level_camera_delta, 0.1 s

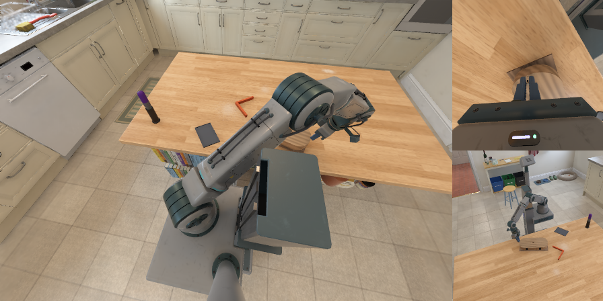R 425 581 439, -12 97 21, -78 3 -62, 6. Base. Head -80 58. Camera 668, 0 85 53, 100 0 0

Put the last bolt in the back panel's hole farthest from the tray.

R500507501499499501494 B500500500 E501500
